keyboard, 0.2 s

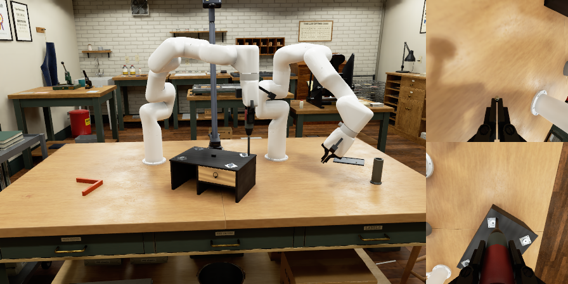R 146 276 1338, 2 100 0, 8 0 -100, 36. L 510 495 1442, -48 85 23, -72 -53 45, 2. Camera 585, 0 27 96, 100 1 0

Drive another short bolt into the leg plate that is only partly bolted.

R> x36 L> a40 r5 s19 k2 e6 j6 x2
